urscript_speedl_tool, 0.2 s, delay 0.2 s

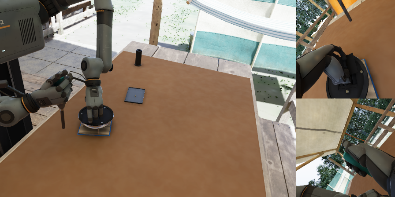R -219 394 703, 44 -33 84, 84 -17 -51, 0, tips 69 94 78, 24 36 85, 6 25 71, -12 22 63. L -174 652 803, 0 100 0, -32 0 95, 17, tips 17 -24 108, 26 -70 108, 6 -44 74, -13 -40 66. Base. Camera 1478, 6 55 83, 99 -10 0

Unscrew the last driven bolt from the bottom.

speedl(in_tool([0.000, 0.000, 0.000, 0.00, 0.00, 0.00]), a=5) # right
rq_move(255) # right
set_thumb([0.000, 0.000, 0.000]) # right
set_index([0.000, 0.000, 0.000]) # right
set_middle([0.000, 0.000, 0.000]) # right
set_ring([0.000, 0.000, 0.000]) # right
speedl(in_tool([-0.042, 0.002, -0.039, 0.00, 0.00, 0.00]), a=5) # left
rq_move(231) # left
set_thumb([0.005, -0.038, -0.010]) # left
set_index([-0.002, 0.035, -0.011]) # left
set_middle([0.000, 0.000, -0.008]) # left
set_ring([0.001, 0.001, -0.008]) # left
set_base([0.000, 0.000, 0.00])
